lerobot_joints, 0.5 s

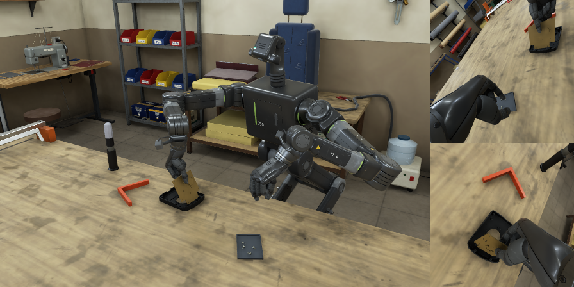R joints 100 17 -89 78 90 -100 138, 537 -40 87, -18 48 -86, 14 -85 -50, 0, tips 16 36 124, 17 57 125, 6 45 63, -10 43 56, -22 41 51. L joints 53 66 -26 119 75 -80 12, 471 288 135, 0 0 -100, -88 48 0, 10, tips 15 -29 125, 15 -65 125, 7 -44 74, -10 -40 66, -21 -39 60. Torso joints 183. Base. Camera 1239 922 734, -62 -69 -39, -74 67 -2
{"right_j1.pos": 100.5, "right_j2.pos": 17.5, "right_j3.pos": -88.9, "right_j4.pos": 78.0, "right_j5.pos": 90.2, "right_j6.pos": -99.7, "right_j7.pos": 138.2, "right_grip.pos": 0, "right_thumb_x.pos": 16.1, "right_thumb_y.pos": 35.7, "right_thumb_z.pos": 124.1, "right_index_x.pos": 16.7, "right_index_y.pos": 57.5, "right_index_z.pos": 124.8, "right_middle_x.pos": 6.4, "right_middle_y.pos": 44.5, "right_middle_z.pos": 62.6, "right_ring_x.pos": -10.5, "right_ring_y.pos": 42.5, "right_ring_z.pos": 56.2, "right_little_x.pos": -21.9, "right_little_y.pos": 41.3, "right_little_z.pos": 51.0, "left_j1.pos": 52.6, "left_j2.pos": 65.5, "left_j3.pos": -25.6, "left_j4.pos": 119.1, "left_j5.pos": 75.3, "left_j6.pos": -79.5, "left_j7.pos": 12.2, "left_grip.pos": 10, "left_thumb_x.pos": 15.2, "left_thumb_y.pos": -29.4, "left_thumb_z.pos": 124.6, "left_index_x.pos": 15.5, "left_index_y.pos": -64.6, "left_index_z.pos": 125.1, "left_middle_x.pos": 6.5, "left_middle_y.pos": -43.9, "left_middle_z.pos": 74.2, "left_ring_x.pos": -9.9, "left_ring_y.pos": -40.3, "left_ring_z.pos": 65.8, "left_little_x.pos": -20.9, "left_little_y.pos": -38.7, "left_little_z.pos": 59.9, "t1.pos": 182.9, "forward.pos": 0.0, "left.pos": 0.0, "turn_left.pos": 0.0}

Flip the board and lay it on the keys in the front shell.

{"right_j1.pos": 99.9, "right_j2.pos": 17.4, "right_j3.pos": -89.1, "right_j4.pos": 78.0, "right_j5.pos": 89.7, "right_j6.pos": -99.2, "right_j7.pos": 138.4, "right_grip.pos": 0, "right_thumb_x.pos": 17.4, "right_thumb_y.pos": 45.9, "right_thumb_z.pos": 120.9, "right_index_x.pos": 17.8, "right_index_y.pos": 46.3, "right_index_z.pos": 120.9, "right_middle_x.pos": 6.3, "right_middle_y.pos": 44.7, "right_middle_z.pos": 62.7, "right_ring_x.pos": -10.7, "right_ring_y.pos": 42.6, "right_ring_z.pos": 56.1, "right_little_x.pos": -21.4, "right_little_y.pos": 41.4, "right_little_z.pos": 51.4, "left_j1.pos": 52.6, "left_j2.pos": 65.5, "left_j3.pos": -25.6, "left_j4.pos": 119.1, "left_j5.pos": 75.3, "left_j6.pos": -79.5, "left_j7.pos": 12.2, "left_grip.pos": 10, "left_thumb_x.pos": 15.1, "left_thumb_y.pos": -29.1, "left_thumb_z.pos": 124.4, "left_index_x.pos": 15.3, "left_index_y.pos": -65.0, "left_index_z.pos": 125.8, "left_middle_x.pos": 6.5, "left_middle_y.pos": -43.4, "left_middle_z.pos": 73.8, "left_ring_x.pos": -9.9, "left_ring_y.pos": -40.4, "left_ring_z.pos": 65.6, "left_little_x.pos": -21.1, "left_little_y.pos": -39.1, "left_little_z.pos": 59.5, "t1.pos": 182.9, "forward.pos": 0.0, "left.pos": 0.0, "turn_left.pos": 0.0}
